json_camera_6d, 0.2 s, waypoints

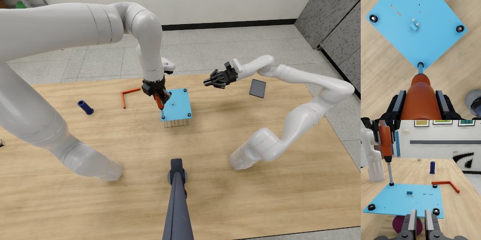R 153 -205 802, -96 28 5, -22 -86 46, 10. L -91 -95 638, 1 45 89, 80 53 -29, 37. Camera 807, 0 -47 -88
{"right": {"position": [0.153, -0.205, 0.802], "rotation": [-0.171, -0.434, -0.884, -0.223, -0.857, 0.464], "gripper": 0.010}, "left": {"position": [-0.091, -0.095, 0.638], "rotation": [0.605, -0.713, 0.354, 0.796, 0.534, -0.286], "gripper": 0.037}}

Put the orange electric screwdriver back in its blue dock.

{"right": {"position": [0.153, -0.206, 0.802], "rotation": [-0.169, -0.435, -0.884, -0.223, -0.857, 0.464], "gripper": 0.010}, "left": {"position": [-0.091, -0.096, 0.636], "rotation": [0.605, -0.713, 0.354, 0.796, 0.533, -0.286], "gripper": 0.000}}
